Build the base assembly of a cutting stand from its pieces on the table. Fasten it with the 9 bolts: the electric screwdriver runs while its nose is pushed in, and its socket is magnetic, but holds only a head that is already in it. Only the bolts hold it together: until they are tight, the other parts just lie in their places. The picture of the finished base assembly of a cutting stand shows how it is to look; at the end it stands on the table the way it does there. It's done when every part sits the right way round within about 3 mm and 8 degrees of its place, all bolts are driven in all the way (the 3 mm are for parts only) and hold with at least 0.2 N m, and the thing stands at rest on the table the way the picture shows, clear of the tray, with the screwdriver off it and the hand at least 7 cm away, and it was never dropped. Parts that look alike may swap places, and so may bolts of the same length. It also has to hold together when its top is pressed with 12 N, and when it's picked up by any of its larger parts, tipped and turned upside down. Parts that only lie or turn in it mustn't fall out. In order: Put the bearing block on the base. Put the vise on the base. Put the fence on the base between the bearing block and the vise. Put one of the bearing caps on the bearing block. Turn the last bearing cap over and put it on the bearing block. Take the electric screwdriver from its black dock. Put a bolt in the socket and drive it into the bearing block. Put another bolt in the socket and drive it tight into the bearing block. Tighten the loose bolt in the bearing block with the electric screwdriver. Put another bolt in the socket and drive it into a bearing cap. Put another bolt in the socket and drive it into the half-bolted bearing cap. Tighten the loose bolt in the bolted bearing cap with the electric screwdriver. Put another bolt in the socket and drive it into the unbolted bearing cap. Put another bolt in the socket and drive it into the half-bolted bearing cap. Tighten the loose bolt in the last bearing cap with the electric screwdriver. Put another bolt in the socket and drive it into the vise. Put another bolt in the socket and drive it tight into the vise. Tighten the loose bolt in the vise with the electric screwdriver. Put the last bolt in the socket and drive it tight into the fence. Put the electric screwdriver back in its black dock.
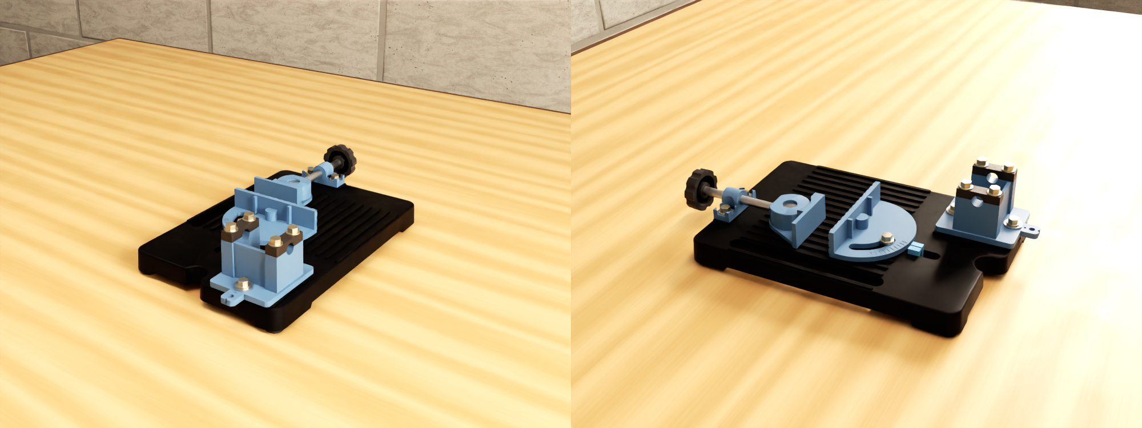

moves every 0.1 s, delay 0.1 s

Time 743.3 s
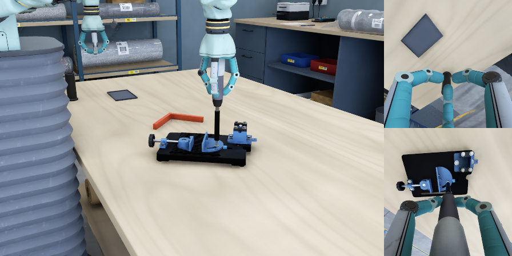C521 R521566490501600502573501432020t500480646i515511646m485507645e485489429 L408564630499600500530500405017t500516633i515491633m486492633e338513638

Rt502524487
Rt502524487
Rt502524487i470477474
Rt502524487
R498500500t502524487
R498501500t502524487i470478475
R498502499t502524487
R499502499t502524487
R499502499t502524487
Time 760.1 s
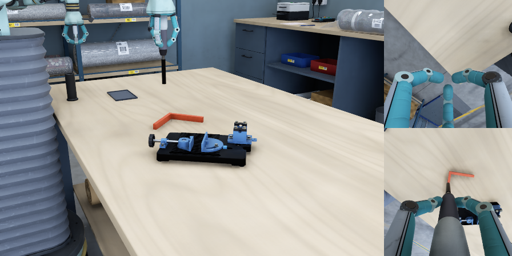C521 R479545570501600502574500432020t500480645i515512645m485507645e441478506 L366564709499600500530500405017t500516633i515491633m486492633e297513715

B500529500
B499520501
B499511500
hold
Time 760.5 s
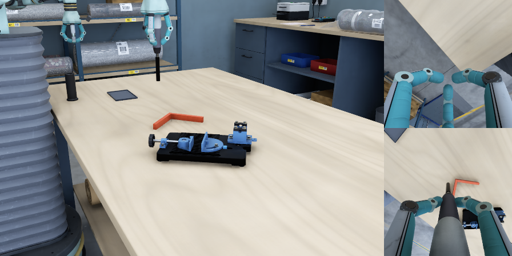C521 R473545580501600502574500432020t500480645i515512645m485507645e435478518 L360564720499600500530500405017t500516633i515491633m486492633e291513727

Ri471479478
hold
hold
hold
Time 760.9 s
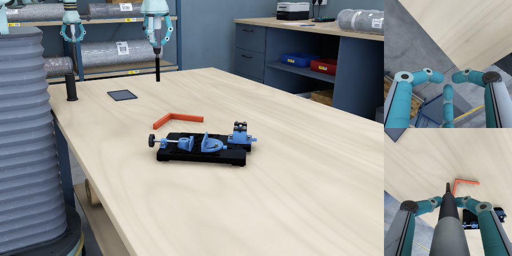C521 R474546579501600502573501432020t500480646i515511646m485507645e435478519 L361564719499600500530500405017t500516633i515491633m486492633e291513727

hold
hold
hold
hold
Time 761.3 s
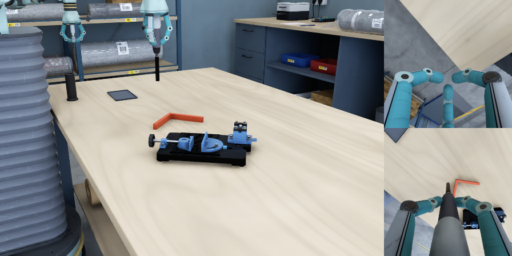C521 R473545580501600502573501432020t500480646i515511646m485507645e435478519 L360564719499600500530500405017t500516633i515491633m486492633e291513727

hold
hold
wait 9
R496498500
R492498503
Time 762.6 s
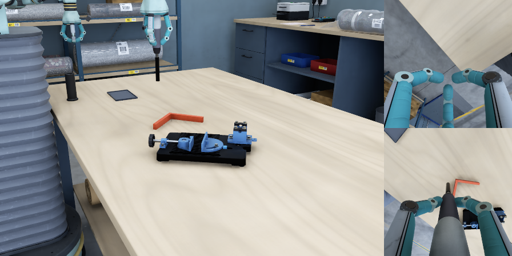C521 R473545579501600502573501432020t500480646i515511646m485507645e435478519 L360564719499600500530500405017t500516633i515491633m486492633e291513727

R482497509
R472497515
R459497522
R451497527
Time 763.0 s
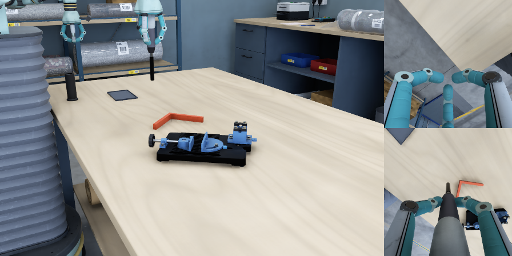C521 R464545585501600502573500432020t500480646i515511646m485507645e435477519 L360564719499600500530500405017t500516633i515491633m486492633e291513727

R445497531
R444498532
R443499532
R443499532
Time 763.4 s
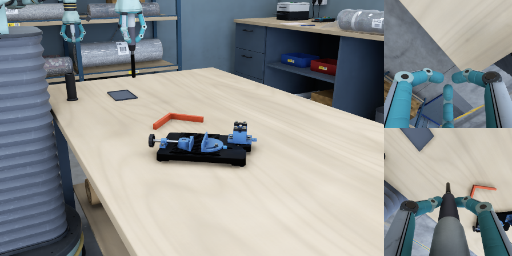C521 R447545595502600502573500432020t500480646i515511646m485507645e435475524 L360564719499600500530500405017t500516633i515491633m486492633e291513727

R443499531
R443498531
R443498531
R443498532501500501500
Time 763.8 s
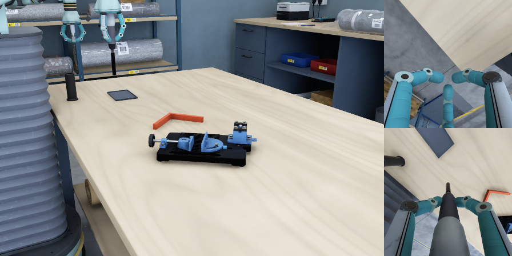C521 R427545607502600502573500432020t500480646i515511646m486507645e436474535 L360564719499600500530500405017t500516633i515491633m486492633e291513727

R443498532
R444498532
R444497532501500500500
R444498532
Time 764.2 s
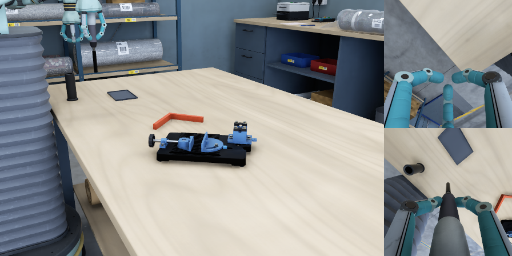C521 R406545619501600502573500432020t500480646i515511646m486507645e435472553 L360564719499600500530500405017t500516633i515491633m486492633e291513727

R444498531e482496556
R445498529
R451498526
R459498521
